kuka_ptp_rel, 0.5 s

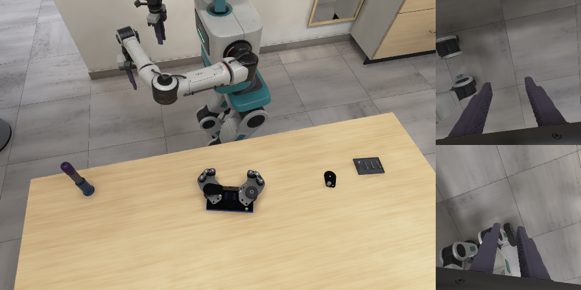R joints -45 95 50 139 -84 90 -95, 288 -322 148, 0 0 -100, -55 -84 0, 28. L joints 96 14 -87 91 -84 94 -21, 437 9 177, 0 0 -100, 99 -14 0, 55. Torso joints 317. Base. Camera 383 997 1114, -16 -52 -84, -95 30 -1

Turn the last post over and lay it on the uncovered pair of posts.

R: PTP_REL {A1 -7.05, A2 11.83, A3 3.96, A4 -4.50, A5 1.95, A6 -6.99, A7 -0.91}
L: PTP_REL {A1 -0.12, A2 7.76, A3 -0.01, A4 6.45, A5 -0.07, A6 0.04, A7 4.38}
SET_torso({t1 2.4})
SET_base({forward -27.6, left -0.8, turn_left 5.25})
